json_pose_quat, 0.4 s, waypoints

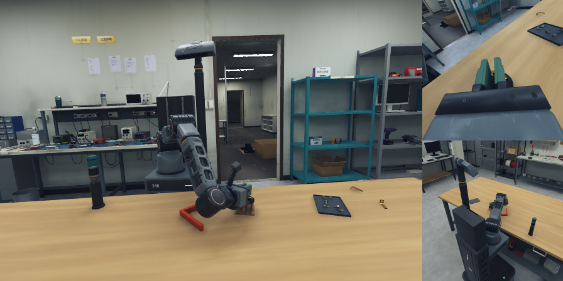R 416 377 76, -78 62 -11, 62 78 -1, 10. Base. Camera 1129 317 369, -99 -8 -15, -8 100 -4
{"arm": {"position": [0.416, 0.377, 0.076], "rotation": [0.629, -0.249, -0.704, -0.217], "gripper": 0.010}, "base": [0.000, 0.000, 0.000]}

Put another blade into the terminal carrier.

{"arm": {"position": [0.417, 0.376, 0.070], "gripper": 0.008}}
